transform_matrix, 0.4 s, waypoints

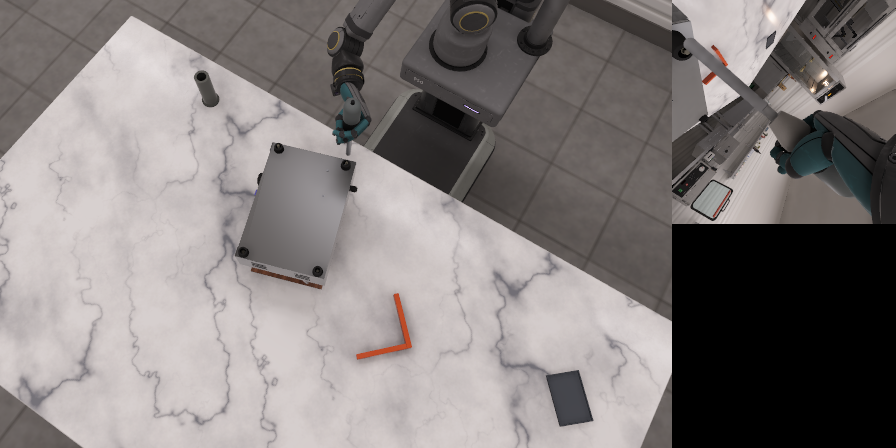R 528 -62 1080, 100 0 -5, 0 100 4, 0, tips 12 38 100, 18 37 102, 3 25 95. Base. Camera 965 206 2072, -27 -17 -95, -54 84 0
matrix: -0.054 0.002 0.999 0.528 0.044 0.999 0.000 -0.062 -0.998 0.044 -0.054 1.080; gripper: 0.000; thumb: 0.012 0.038 0.100; index: 0.018 0.037 0.102; middle: 0.003 0.025 0.095
base: 0.000 0.000 0.000

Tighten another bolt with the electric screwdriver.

matrix: -0.034 -0.004 0.999 0.542 0.030 1.000 0.005 -0.054 -0.999 0.030 -0.034 1.075; thumb: 0.016 0.051 0.095; index: 0.014 0.021 0.092; middle: 0.002 0.021 0.091
base: 0.000 0.001 0.001
